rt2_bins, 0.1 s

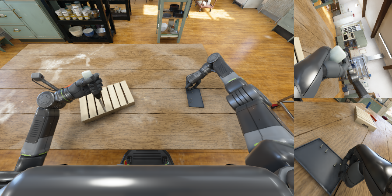R 516 -300 770, -19 2 -98, -25 97 6, 0, tips 19 40 105, 19 53 106, 6 45 63, -11 43 56, -22 41 51. L 373 189 1026, -21 -92 33, -93 29 21, 0, tips 35 -63 103, 20 -37 69, 6 -35 69, -9 -31 65, -21 -29 63. Base. Head 0 53. Camera 104 1 1324, 53 0 -85, 0 -100 0

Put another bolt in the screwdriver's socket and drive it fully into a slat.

0 130 134 135 124 133 120 255 128 128 128 128 128 128 128 128 128 128 128 128 128 128 128 126 112 135 128 125 124 255 128 128 128 128 128 128 128 128 128 128 128 128 128 128 128 128 128 128 128 128
